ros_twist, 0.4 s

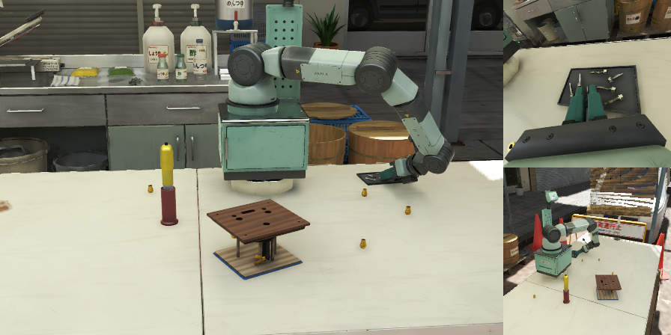R 11 396 23, -75 -42 -51, -41 90 -14, 11. Camera 1838 -210 707, -94 9 -33, 9 100 1

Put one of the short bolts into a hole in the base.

twist: {linear: {x: 0.049, y: -0.048, z: 0.069}, angular: {x: -0.07, y: -0.24, z: -0.19}}
gripper: {position: 0.000}
